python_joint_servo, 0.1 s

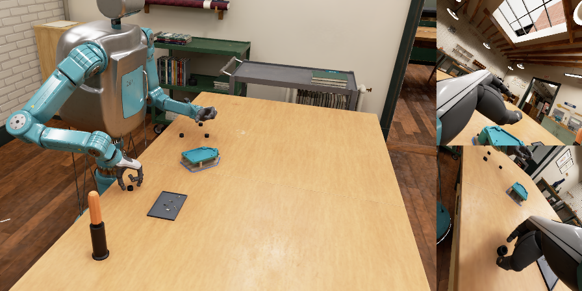R joints -30 41 26 121 74 -65 -48, 298 -371 20, 0 0 -100, 71 71 0, 25, tips 15 19 124, 15 74 125, 6 44 74. L joints 8 11 -18 95 122 -39 -37, 451 11 155, 0 -100 0, -91 0 -43, 24, tips 15 -19 124, 15 -74 125, 7 -44 74. Torso joints 279. Base. Camera 869 -1420 783, -21 87 -45, 97 26 4
right.servo_j([-0.525, 0.710, 0.459, 2.110, 1.288, -1.129, -0.841])
right.gripper.move(0.025)
right.move_thumb(0.015, 0.019, 0.124)
right.move_index(0.015, 0.074, 0.125)
right.move_middle(0.006, 0.044, 0.074)
left.servo_j([0.138, 0.190, -0.312, 1.662, 2.135, -0.683, -0.652])
left.gripper.move(0.024)
left.move_thumb(0.015, -0.019, 0.124)
left.move_index(0.015, -0.074, 0.125)
left.move_middle(0.007, -0.044, 0.074)
torso.move(0.279)
base.move(0.000, 0.000, 0.000)

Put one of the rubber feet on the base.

right.servo_j([-0.521, 0.704, 0.445, 2.096, 1.282, -1.118, -0.854])
right.move_thumb(0.015, 0.019, 0.125)
right.move_index(0.016, 0.074, 0.126)
left.move_thumb(0.015, -0.020, 0.124)
